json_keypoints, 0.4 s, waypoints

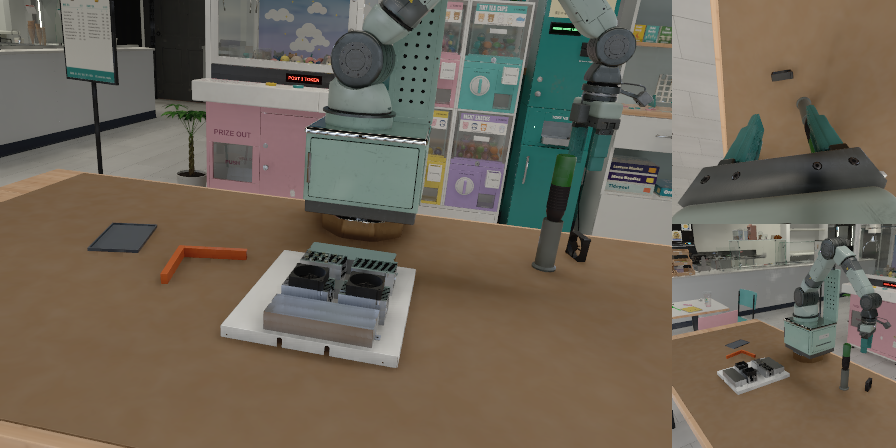R 30 449 216, 0 -1 -100, 93 36 0, 61. Camera 1210 152 428, -93 -17 -33, -20 98 7
{"arm": {"points": [29.8, 449.2, 336.5, -8.2, 433.9, 216.6, 67.5, 463.2, 216.4]}}

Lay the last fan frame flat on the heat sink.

{"arm": {"points": [7.7, 461.1, 249.2, -30.8, 447.7, 129.3, 45.9, 474.1, 129.1]}}
